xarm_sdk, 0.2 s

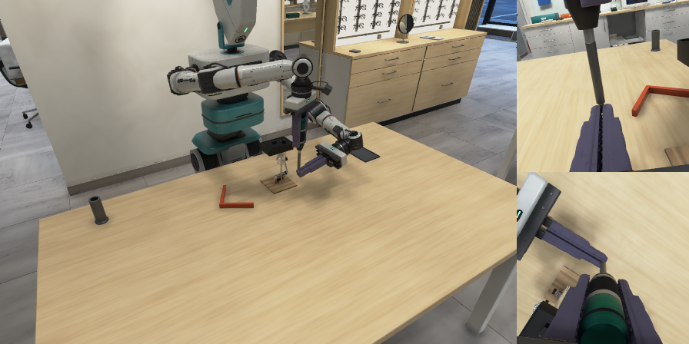R 560 -31 268, 0 0 -100, 35 -94 0, 34. L 563 -20 137, -8 -97 -25, -100 9 0, 2. Base. Camera 1342 -708 784, -71 46 -53, 56 83 -3
right.set_servo_cartesian([559.6, -30.9, 267.5, 179.8, 0.2, 20.7])
right.set_gripper_position(227)
left.set_servo_cartesian([562.6, -20.2, 137.5, -180.0, -75.7, -95.0])
left.set_gripper_position(11)
base.move(0.0, 0.0, 0.0)

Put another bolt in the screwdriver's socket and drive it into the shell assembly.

right.set_servo_cartesian([558.6, -38.4, 274.5, 182.1, -0.9, 22.2])
right.set_gripper_position(161)
left.set_servo_cartesian([562.6, -19.9, 138.9, -179.8, -76.0, -95.1])
left.set_gripper_position(3)
base.move(0.1, 0.0, 0.0)
